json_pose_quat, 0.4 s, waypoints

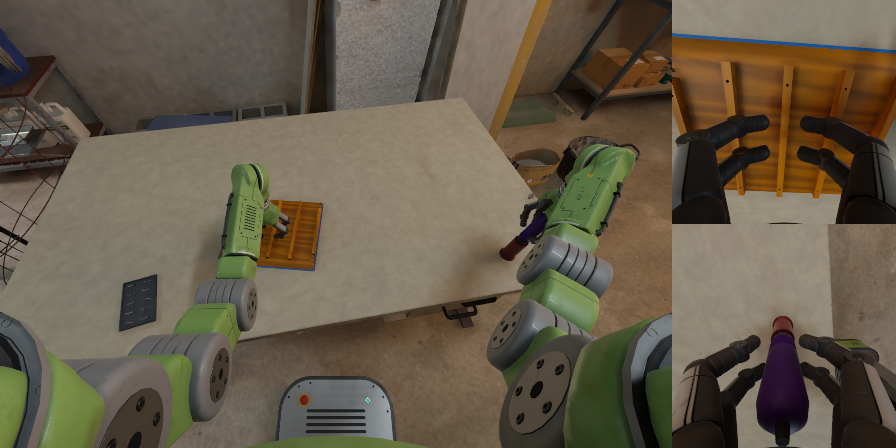R 531 -563 906, -1 -1 -100, -100 0 1, 42, tips 18 -33 146, 18 24 145, -18 24 145, -18 -25 145. L 584 211 813, 2 0 -100, 4 100 0, 29, tips 18 23 131, 18 -22 131, -18 -23 131, -18 23 131. Base. Head 0 56. Camera 106 -2 1577, 56 0 -83, 0 -100 0
{"right": {"position": [0.531, -0.563, 0.906], "rotation": [0.007, 0.708, -0.706, 0.000], "gripper": 0.042, "thumb": [0.018, -0.033, 0.146], "index": [0.018, 0.024, 0.145], "middle": [-0.018, 0.024, 0.145], "ring": [-0.018, -0.025, 0.145]}, "left": {"position": [0.584, 0.211, 0.813], "rotation": [0.009, 0.021, 1.000, 0.001], "gripper": 0.029, "thumb": [0.018, 0.023, 0.131], "index": [0.018, -0.022, 0.131], "middle": [-0.018, -0.023, 0.131], "ring": [-0.018, 0.023, 0.131]}, "base": [0.000, 0.000, 0.000], "head": [0.000, 0.977]}

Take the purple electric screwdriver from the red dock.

{"right": {"position": [0.532, -0.563, 0.904], "gripper": 0.055, "thumb": [0.018, -0.034, 0.147], "index": [0.018, 0.039, 0.147], "middle": [-0.018, 0.040, 0.147], "ring": [-0.018, -0.039, 0.147]}, "left": {"position": [0.584, 0.210, 0.814], "thumb": [0.018, 0.023, 0.130], "middle": [-0.018, -0.022, 0.130], "ring": [-0.018, 0.022, 0.131]}}
